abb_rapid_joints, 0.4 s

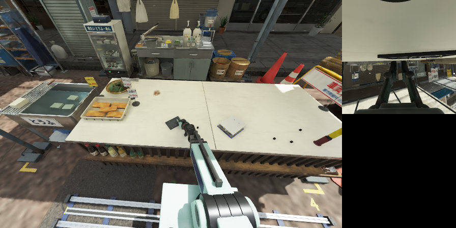R joints -7 65 18 37 69 -18 102, 692 140 31, 78 38 -50, -44 90 0, 12. Torso joints 630. Base. Head 3 48. Camera 33 175 858, 67 4 -75, 6 -100 0
MoveAbsJ [-6.6,65.2,18.0,37.1,69.4,-17.7,101.6], vmax, fine, tool0;
g_MoveTo 12.2;
Set_torso [630.0];
Set_base [0.0,0.0,0.0];
Set_head [3.4,48.2];

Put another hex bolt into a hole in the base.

MoveAbsJ [-9.2,63.8,18.4,37.4,66.3,-10.0,108.5], vmax, fine, tool0;
Set_base [0.1,-0.3,0.0];
